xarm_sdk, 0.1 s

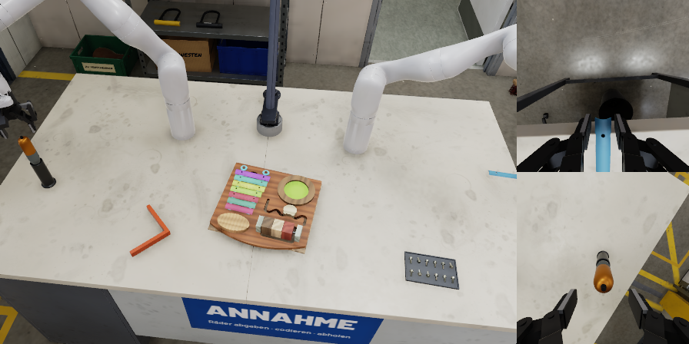R 359 -736 248, 0 0 -100, 45 -90 0, 70. L 154 919 17, -1 -5 -100, 100 -6 -1, 33. Camera 1191 87 1103, -65 -7 -75, -11 99 0
right.set_servo_cartesian([359.5, -736.1, 248.4, 179.8, 0.2, 26.5])
right.set_gripper_position(701)
left.set_servo_cartesian([154.2, 918.5, 16.7, -179.7, 2.7, 86.6])
left.set_gripper_position(332)

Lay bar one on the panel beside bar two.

right.set_servo_cartesian([359.5, -736.2, 248.4, 179.8, 0.2, 26.5])
left.set_servo_cartesian([154.2, 918.6, 16.8, -179.7, 2.7, 86.6])
left.set_gripper_position(142)
